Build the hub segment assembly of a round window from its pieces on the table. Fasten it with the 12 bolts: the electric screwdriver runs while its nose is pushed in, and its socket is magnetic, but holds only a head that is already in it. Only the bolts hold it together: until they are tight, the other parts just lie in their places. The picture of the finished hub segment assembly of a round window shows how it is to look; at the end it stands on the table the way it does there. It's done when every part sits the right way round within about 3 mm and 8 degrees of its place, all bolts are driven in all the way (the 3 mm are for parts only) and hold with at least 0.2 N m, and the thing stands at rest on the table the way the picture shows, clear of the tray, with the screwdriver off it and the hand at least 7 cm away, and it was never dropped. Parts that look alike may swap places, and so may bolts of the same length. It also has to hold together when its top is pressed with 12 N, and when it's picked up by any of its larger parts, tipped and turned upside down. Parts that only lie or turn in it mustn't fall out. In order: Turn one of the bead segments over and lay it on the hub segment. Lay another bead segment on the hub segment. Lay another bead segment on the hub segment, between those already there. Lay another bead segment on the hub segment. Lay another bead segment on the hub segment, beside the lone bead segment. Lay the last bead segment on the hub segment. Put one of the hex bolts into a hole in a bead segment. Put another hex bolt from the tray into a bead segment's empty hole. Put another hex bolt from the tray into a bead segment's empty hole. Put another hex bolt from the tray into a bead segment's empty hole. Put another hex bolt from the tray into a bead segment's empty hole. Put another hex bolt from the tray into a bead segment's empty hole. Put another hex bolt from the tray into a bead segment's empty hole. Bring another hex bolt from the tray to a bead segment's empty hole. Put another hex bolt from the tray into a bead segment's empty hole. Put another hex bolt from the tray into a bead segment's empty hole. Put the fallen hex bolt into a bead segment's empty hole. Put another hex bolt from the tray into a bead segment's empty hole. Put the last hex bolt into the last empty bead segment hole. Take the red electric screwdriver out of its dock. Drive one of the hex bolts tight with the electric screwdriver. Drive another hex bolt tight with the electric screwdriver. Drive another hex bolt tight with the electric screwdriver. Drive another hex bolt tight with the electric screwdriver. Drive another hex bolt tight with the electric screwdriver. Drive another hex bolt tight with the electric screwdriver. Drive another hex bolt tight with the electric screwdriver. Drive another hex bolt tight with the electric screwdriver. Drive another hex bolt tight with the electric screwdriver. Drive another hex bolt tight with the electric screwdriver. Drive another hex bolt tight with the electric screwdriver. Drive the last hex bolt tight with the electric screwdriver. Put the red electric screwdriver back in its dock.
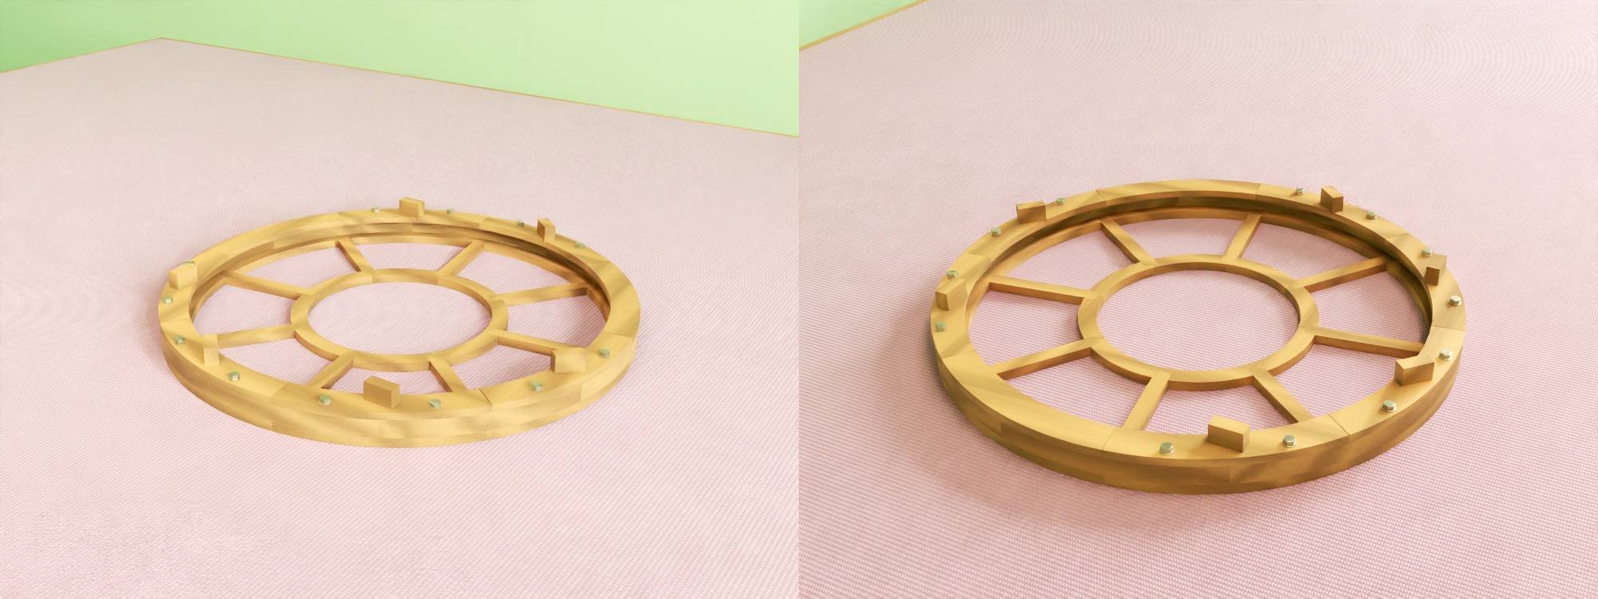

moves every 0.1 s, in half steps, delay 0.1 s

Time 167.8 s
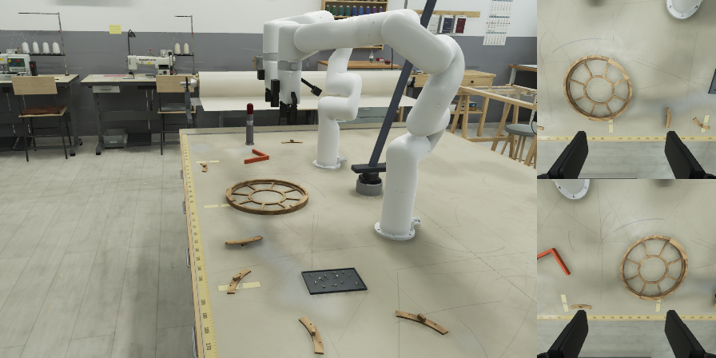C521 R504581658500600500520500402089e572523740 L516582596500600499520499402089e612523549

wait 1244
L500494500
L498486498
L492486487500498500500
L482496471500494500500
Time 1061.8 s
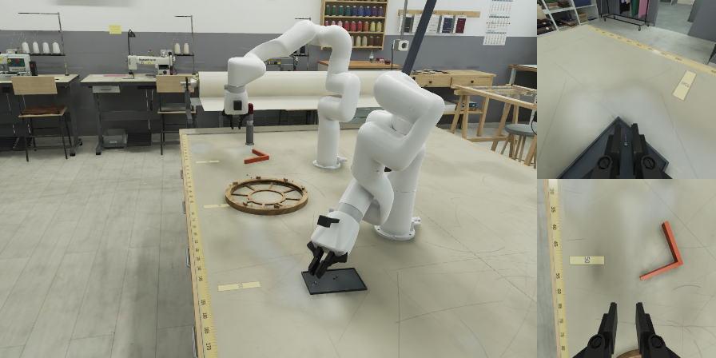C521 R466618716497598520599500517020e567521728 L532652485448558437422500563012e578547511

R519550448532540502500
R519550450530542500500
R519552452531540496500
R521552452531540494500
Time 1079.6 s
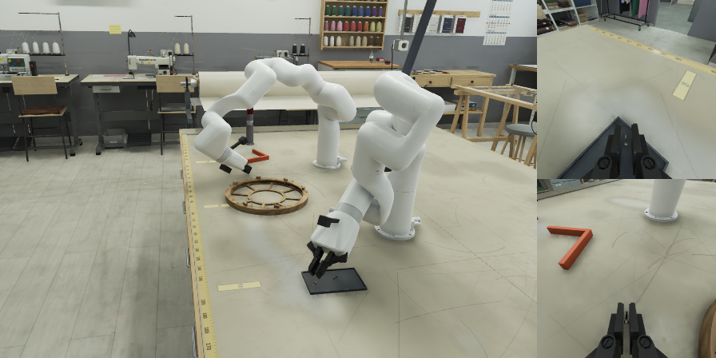C521 R480654682557559556570500429006e521556682 L532652485448558437422500563012e578547511

R491464481477466521500
R487468474471458524500
R486472472467456524500
R486478472465454522500
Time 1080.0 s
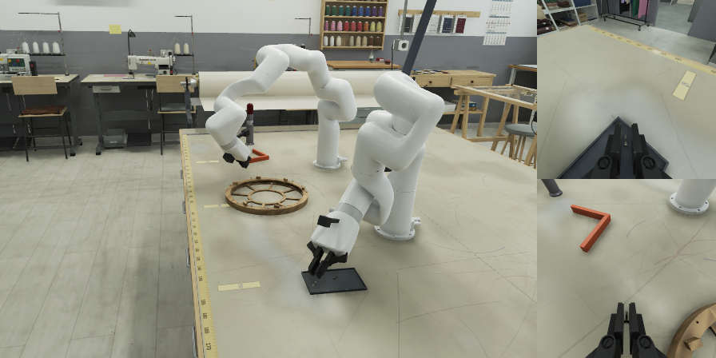C521 R478647678533576556586500449006e532542686 L532652485448558437422499563012e578547511

R486480468461452519500
R491486464460452515500
R488490466458454513500
R488494468458454509500
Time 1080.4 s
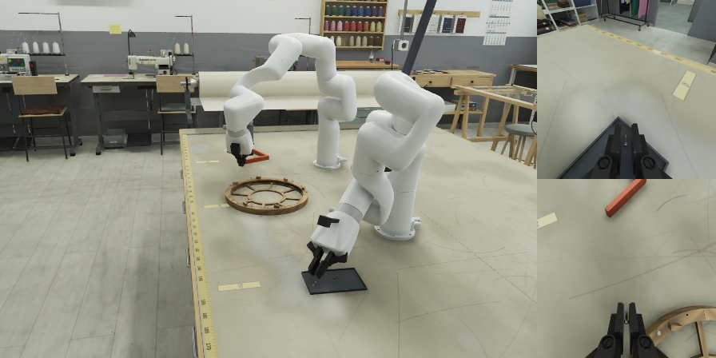C521 R475643670504593535599502485006e546529700 L532652485448558437422499563012e578547511

R490496466457454506500
R492498467457454502500
R494502467458454496500
R492506469457454492500
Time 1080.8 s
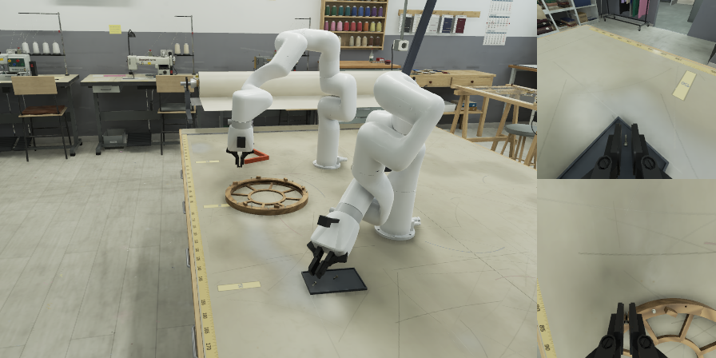C521 R473642663495599509599504515006e550525707 L532652485448558437422499563012e578547511

R492508469457454490500
R494514473461456487500
R495518475464458485500
R497524479468462484500
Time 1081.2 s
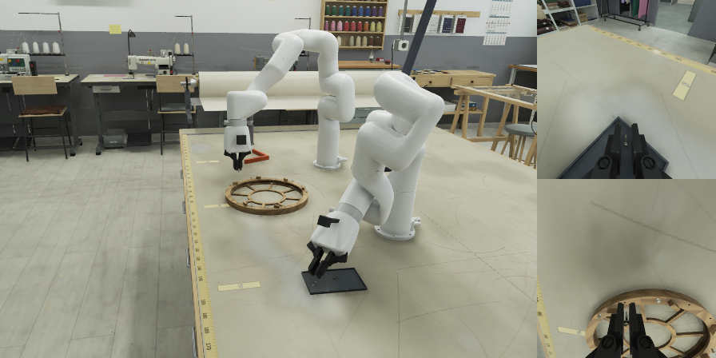C521 R472644657505598481589504545006e548526708 L532652485448558437422500563012e578547511

R496524481474470486500
R500524488483482490500
R499520496
R498514498498498498500
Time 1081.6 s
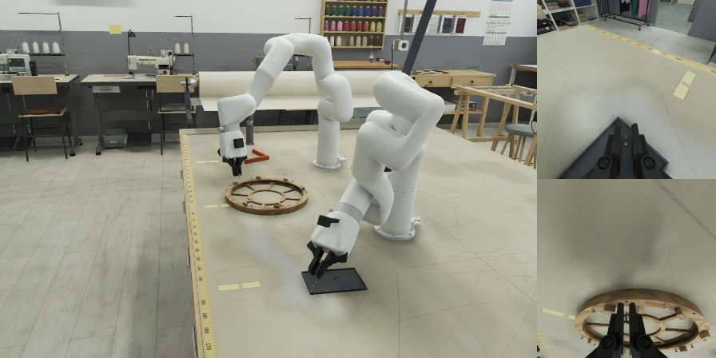C521 R472649654518593468580506560006e539529707 L532652485448558437422500563012e578547511

R500508498
hold
hold
hold
hold
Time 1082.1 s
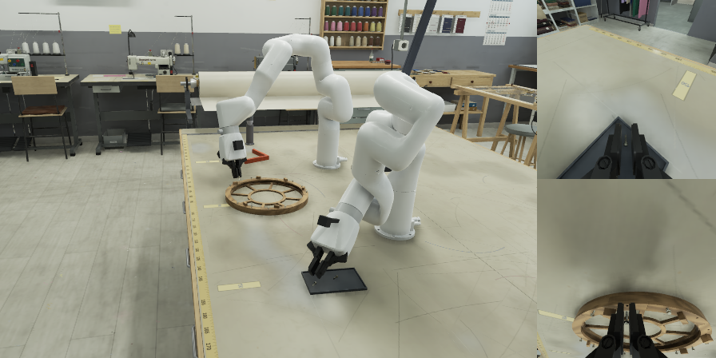C521 R471651654518593468579505561006e538530706 L532652485448558437422500563012e578547511

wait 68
R500502500
R500504500
R500506500
R500506500
R500506500
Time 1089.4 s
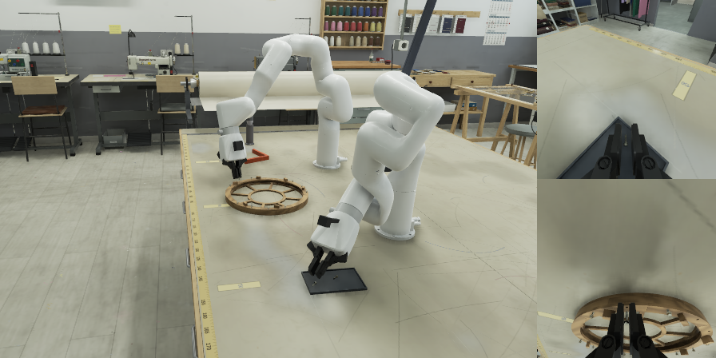C521 R471651654519593468579505561006e537531706 L532652485448558437422500563012e578547511

R500504500
R500504500
R500504500
hold
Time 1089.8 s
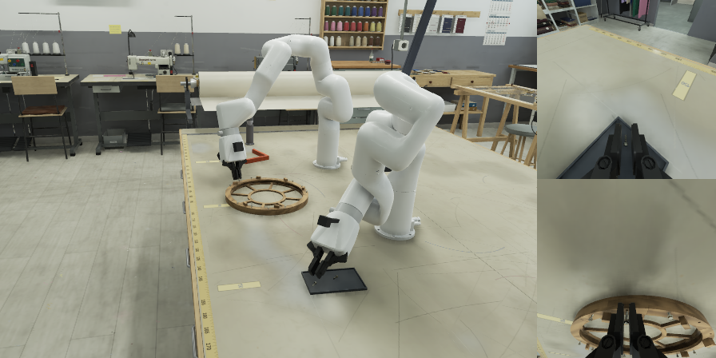C521 R471652654518593468579505561006e537531706 L532652485448558437422500563012e578547511

R500502500
hold
R500502500
hold
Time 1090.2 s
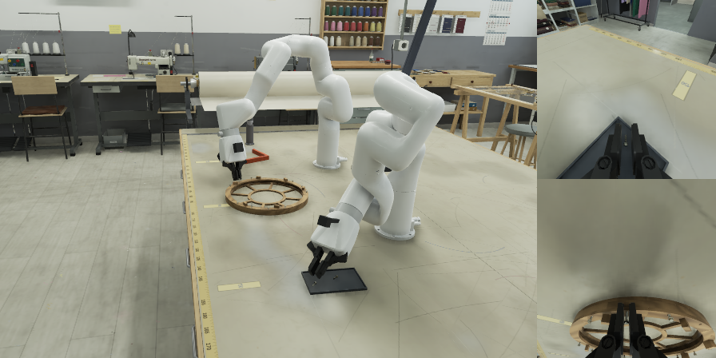C521 R471653654518593468579505561006e536531705 L532652485448558437422500563012e578547511

R500502500
hold
hold
R500504500
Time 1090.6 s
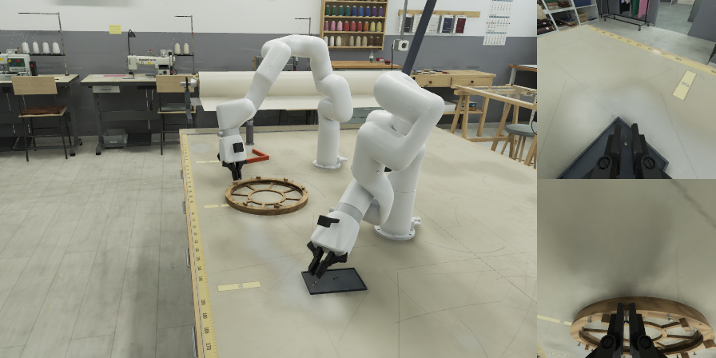C521 R471653654519593467579505561006e536531705 L532652485448558437422500563012e578547511

hold
R500500500
hold
hold
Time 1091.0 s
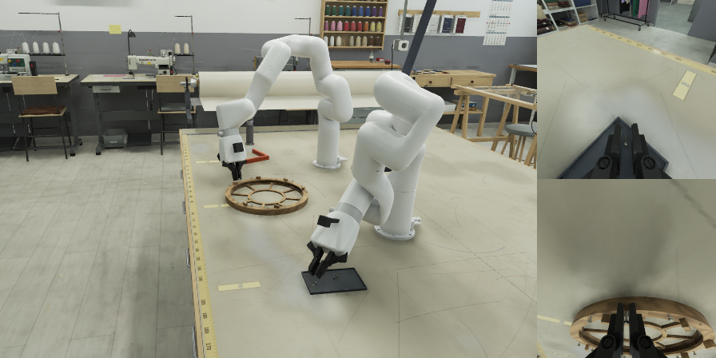C521 R471653654519593467579505561006e536531705 L532652485448558437422500563012e578547511

hold
hold
hold
hold
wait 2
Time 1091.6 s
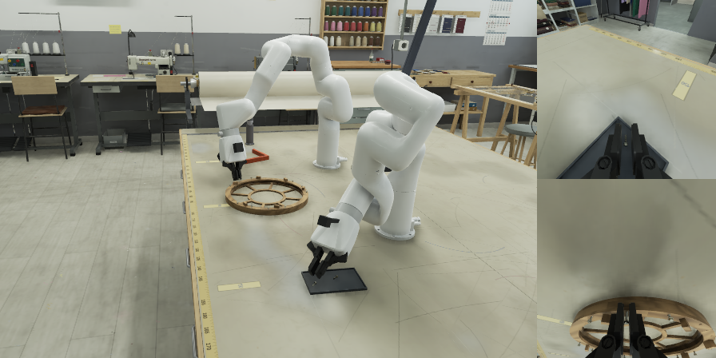C521 R471653654518593468579505561006e536531705 L532652485448558437422500563012e578547511

hold
hold
hold
hold
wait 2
